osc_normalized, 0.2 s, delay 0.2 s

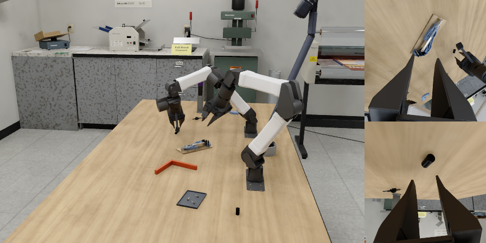R 456 -202 49, 10 -65 -76, 94 31 -14, 30. L 271 180 200, 35 -44 -83, 75 -40 53, 30. Camera 153 1757 693, 13 -95 -30, -99 -14 0

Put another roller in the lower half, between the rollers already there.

[0.025, 0.002, -0.012, -0.038, -0.083, -0.052, 0.20, 0.000, 0.000, 0.000, 0.001, 0.004, 0.003, 0.21]
